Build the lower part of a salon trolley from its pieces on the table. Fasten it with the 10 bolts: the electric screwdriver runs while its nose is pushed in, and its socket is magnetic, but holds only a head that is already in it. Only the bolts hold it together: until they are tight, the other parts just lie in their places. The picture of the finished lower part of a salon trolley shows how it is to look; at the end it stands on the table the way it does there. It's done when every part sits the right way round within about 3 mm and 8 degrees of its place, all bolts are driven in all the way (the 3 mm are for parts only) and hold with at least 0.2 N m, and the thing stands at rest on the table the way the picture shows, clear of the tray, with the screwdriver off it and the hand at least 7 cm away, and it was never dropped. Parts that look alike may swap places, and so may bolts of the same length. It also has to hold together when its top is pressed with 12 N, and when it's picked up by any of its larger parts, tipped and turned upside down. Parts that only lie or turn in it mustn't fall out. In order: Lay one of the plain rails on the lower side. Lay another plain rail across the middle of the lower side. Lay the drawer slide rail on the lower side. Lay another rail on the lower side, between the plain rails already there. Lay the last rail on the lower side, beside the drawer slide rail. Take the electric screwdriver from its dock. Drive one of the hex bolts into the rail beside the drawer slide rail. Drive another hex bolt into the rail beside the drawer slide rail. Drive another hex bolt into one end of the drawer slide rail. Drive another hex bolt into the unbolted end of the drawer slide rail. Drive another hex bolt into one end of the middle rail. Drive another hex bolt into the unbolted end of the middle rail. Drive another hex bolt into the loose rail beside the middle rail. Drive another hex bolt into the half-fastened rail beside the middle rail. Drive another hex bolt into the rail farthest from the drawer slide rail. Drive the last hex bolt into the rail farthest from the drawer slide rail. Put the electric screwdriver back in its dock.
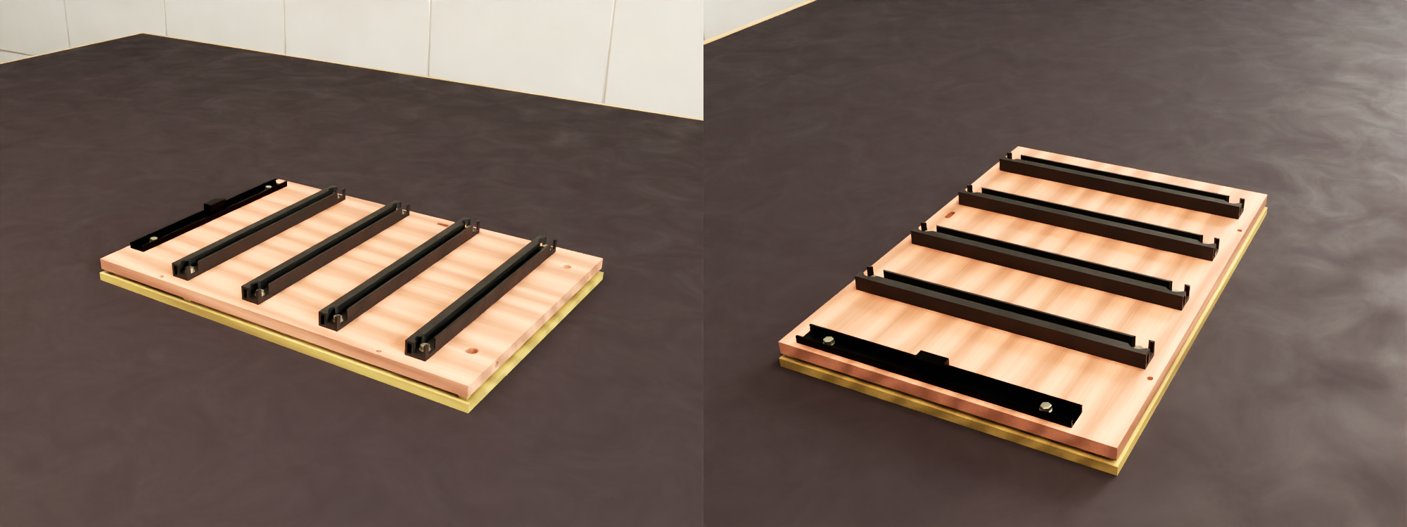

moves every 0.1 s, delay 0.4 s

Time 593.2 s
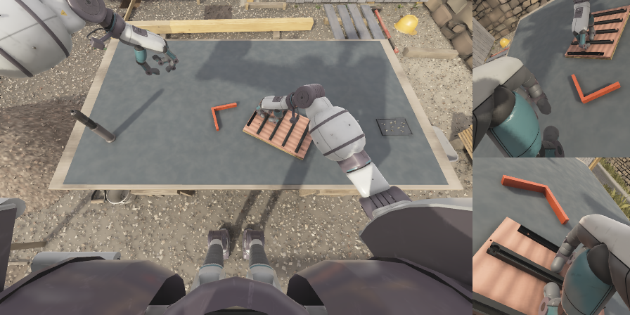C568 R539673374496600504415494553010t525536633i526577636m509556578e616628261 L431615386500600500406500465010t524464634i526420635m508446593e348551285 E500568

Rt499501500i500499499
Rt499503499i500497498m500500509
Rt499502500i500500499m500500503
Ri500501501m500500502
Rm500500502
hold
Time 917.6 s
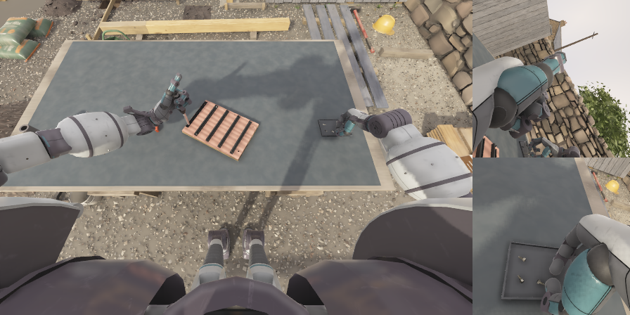C568 R623671357481598498534508594000t524544633i527573635m509555592e650604221 L460623356588470465465508407000t586383598i532453584m507458572e353581275 E500568

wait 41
L500501499
L501503499
L501505499
L501505500
hold
L500503500
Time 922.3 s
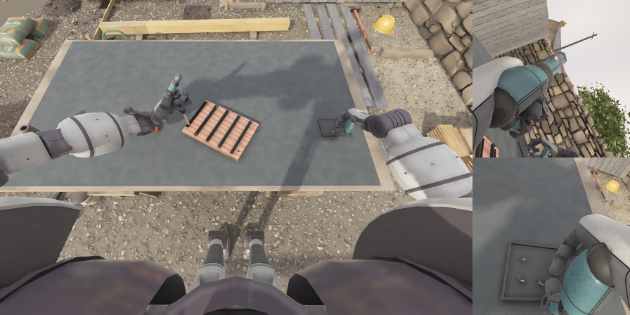C568 R623671357481598498534508594000t524544633i527573635m509555592e650604221 L460623356588470465465508407000t586383598i532453584m507458572e353581275 E500568

hold
L500503500
hold
hold
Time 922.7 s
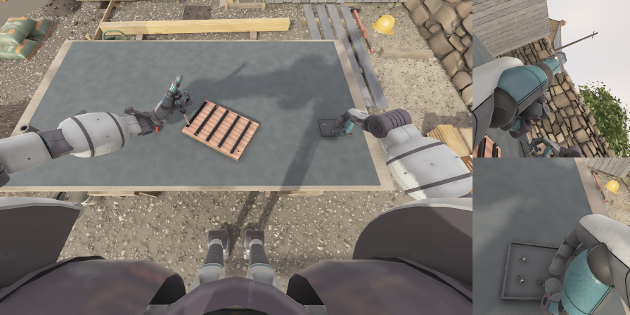C568 R623671357481598498534508594000t524544633i527573635m509555592e650604221 L460624356589471464465509407000t586383598i532453584m507458572e353581276 E500568

hold
hold
Le503514491
L499503500
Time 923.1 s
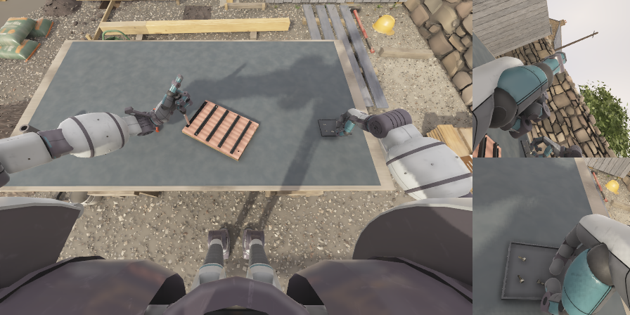C568 R623671357481598498534508594000t524544633i527573635m509555592e650604221 L460624356589471464465509407000t586383598i532453584m507458572e353581276 E500568

L499504500
hold
L500504500
hold
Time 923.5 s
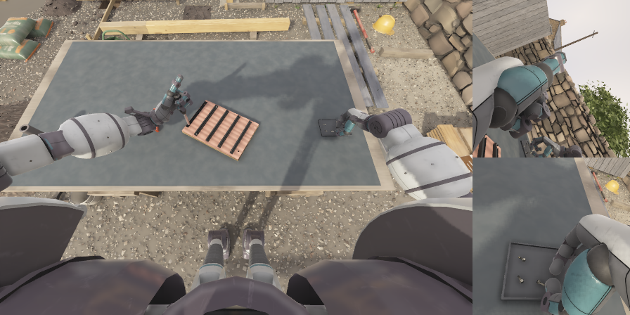C568 R623671357481598498534508594000t524544633i527573635m509555592e650604221 L460624356589471464465508407000t586383598i532453584m507458572e353583274 E500568

L499504500
L499504500
hold
hold
